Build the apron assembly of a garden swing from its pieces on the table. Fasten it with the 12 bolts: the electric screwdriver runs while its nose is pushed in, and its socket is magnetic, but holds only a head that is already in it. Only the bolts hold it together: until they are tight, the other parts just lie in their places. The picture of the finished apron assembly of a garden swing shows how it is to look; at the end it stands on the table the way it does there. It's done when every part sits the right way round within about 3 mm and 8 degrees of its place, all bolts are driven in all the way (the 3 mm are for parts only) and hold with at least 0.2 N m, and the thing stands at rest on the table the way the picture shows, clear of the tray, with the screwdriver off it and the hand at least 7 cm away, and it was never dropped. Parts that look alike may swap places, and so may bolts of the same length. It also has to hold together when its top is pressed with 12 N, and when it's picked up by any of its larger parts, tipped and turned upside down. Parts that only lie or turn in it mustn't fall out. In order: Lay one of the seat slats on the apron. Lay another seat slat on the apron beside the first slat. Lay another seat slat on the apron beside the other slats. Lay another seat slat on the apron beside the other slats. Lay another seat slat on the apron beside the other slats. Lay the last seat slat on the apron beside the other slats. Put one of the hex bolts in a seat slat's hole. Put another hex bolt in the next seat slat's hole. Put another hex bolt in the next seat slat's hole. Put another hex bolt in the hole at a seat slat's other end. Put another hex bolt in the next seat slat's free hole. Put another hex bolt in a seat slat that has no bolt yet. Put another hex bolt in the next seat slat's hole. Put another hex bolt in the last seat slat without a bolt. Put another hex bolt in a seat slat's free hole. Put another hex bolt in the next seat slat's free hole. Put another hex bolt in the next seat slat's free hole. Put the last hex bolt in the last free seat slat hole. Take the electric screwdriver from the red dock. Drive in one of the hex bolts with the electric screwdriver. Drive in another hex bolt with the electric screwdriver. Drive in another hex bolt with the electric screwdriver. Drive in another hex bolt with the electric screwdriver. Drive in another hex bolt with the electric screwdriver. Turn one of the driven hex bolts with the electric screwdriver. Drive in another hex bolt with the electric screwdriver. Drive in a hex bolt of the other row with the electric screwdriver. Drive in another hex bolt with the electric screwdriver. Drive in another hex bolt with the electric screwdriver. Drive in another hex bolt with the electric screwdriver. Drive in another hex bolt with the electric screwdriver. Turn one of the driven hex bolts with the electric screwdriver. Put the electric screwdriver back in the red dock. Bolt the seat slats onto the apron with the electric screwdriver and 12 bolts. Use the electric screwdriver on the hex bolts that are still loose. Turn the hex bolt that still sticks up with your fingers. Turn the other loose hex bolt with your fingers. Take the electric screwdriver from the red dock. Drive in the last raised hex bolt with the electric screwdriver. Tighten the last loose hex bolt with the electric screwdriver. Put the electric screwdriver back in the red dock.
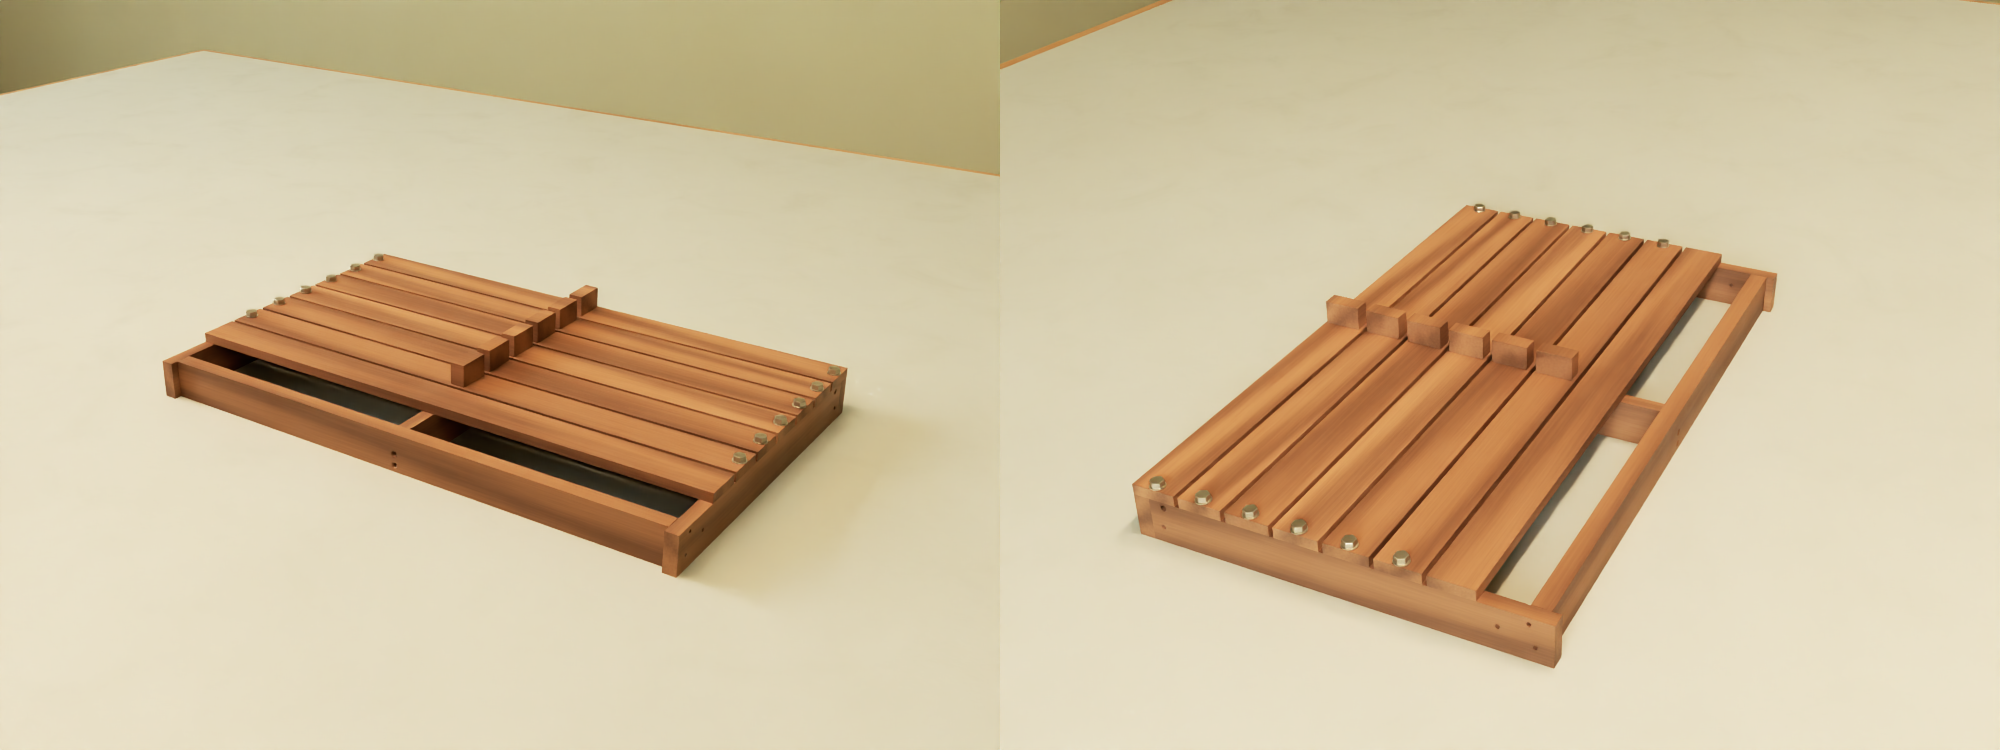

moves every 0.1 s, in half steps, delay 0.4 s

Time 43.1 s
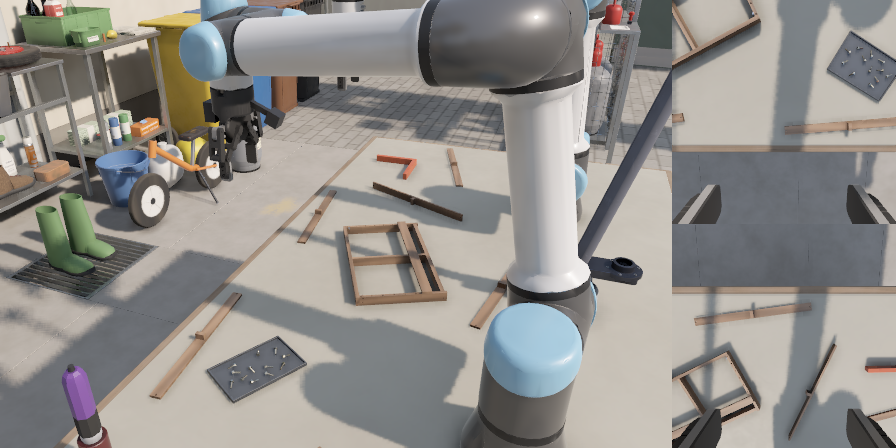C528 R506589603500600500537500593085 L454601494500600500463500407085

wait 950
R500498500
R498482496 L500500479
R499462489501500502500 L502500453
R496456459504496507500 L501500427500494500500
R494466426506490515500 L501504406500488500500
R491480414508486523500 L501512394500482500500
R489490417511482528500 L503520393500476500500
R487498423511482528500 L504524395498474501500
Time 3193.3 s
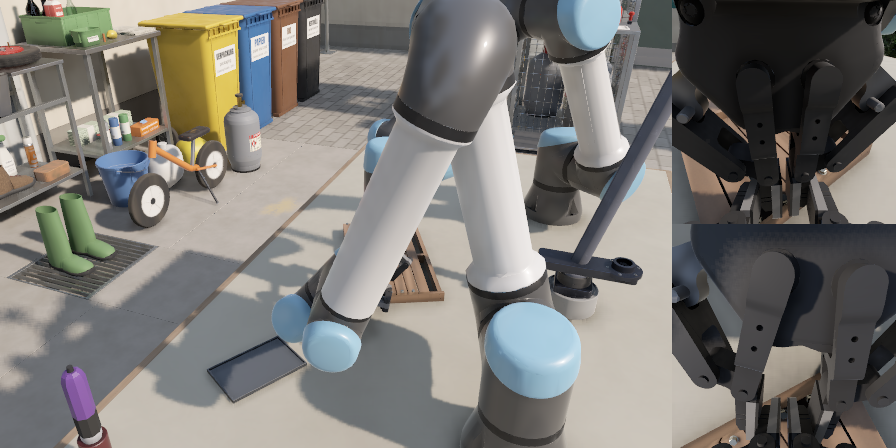C528 R520663488498600499410499544005 L519662487551534579584500446032

hold
hold
hold
hold
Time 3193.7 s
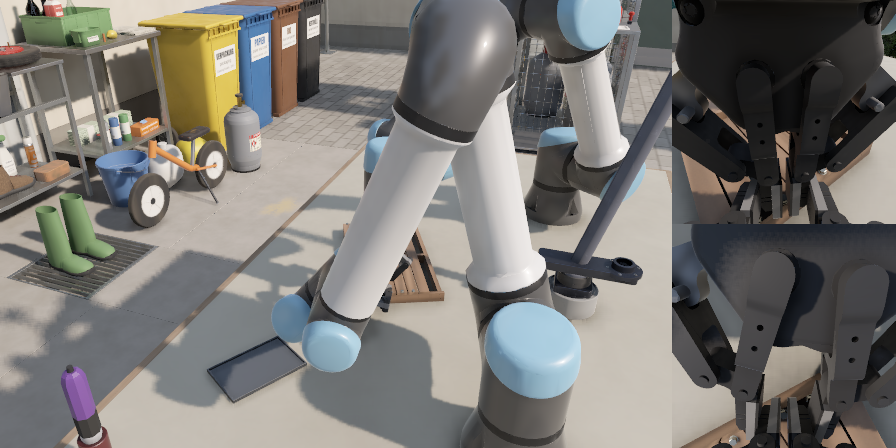C528 R520663488498600499410499544005 L519662487551534579584500445032

hold
hold
R507542505501496497500
hold
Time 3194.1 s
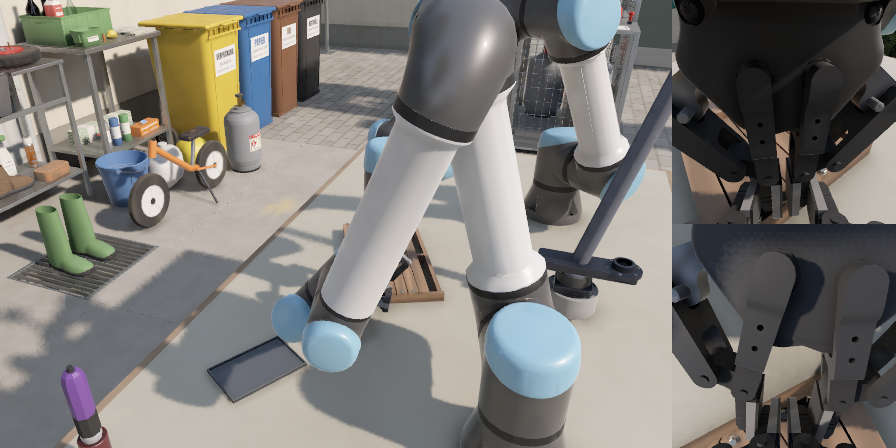C528 R520663488498600499410499544005 L519662487551534579584500445032

hold
hold
hold
hold
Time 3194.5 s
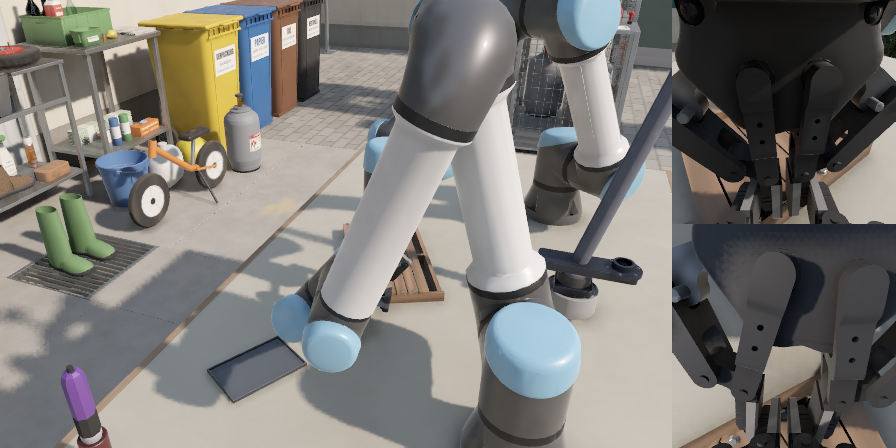C528 R520663488499600499410499544005 L519662487551534579584500446032

hold
hold
R507540505
hold
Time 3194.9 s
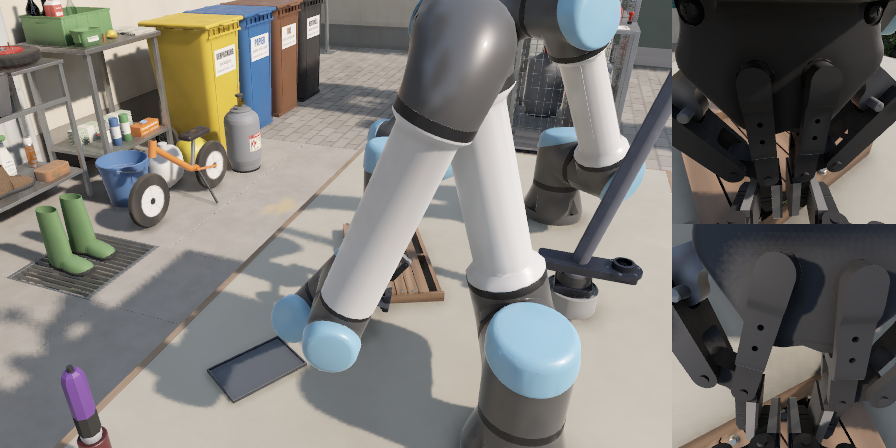C528 R520663488499600498410499543005 L519662487551534579584500446032

R507542505504496498500
hold
hold
hold
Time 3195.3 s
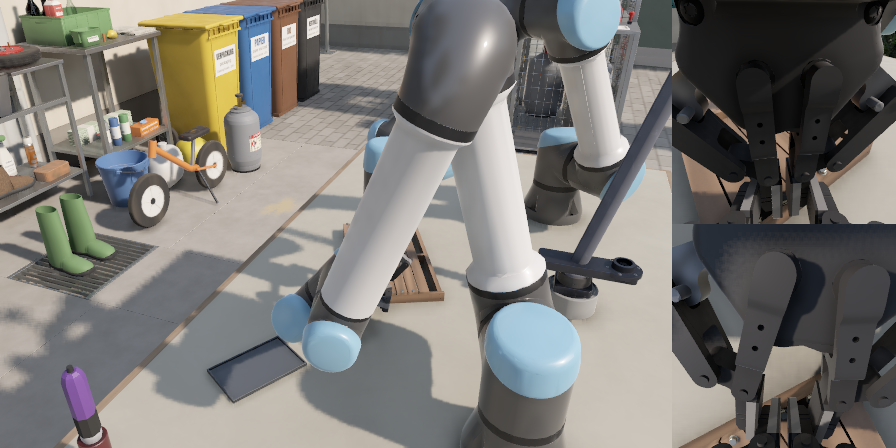C528 R520663488499600498410499543005 L519662487551534579584500446032

hold
hold
hold
hold
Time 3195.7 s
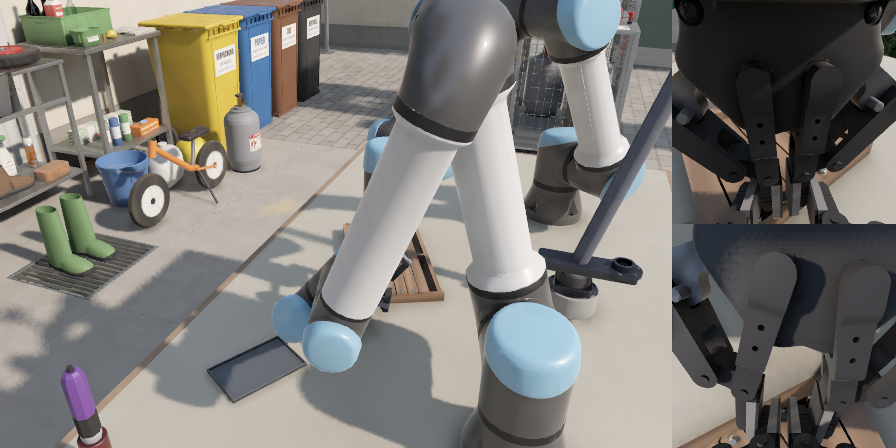C528 R520663488499600499410499543005 L519662487551533579584501446032

hold
hold
hold
hold
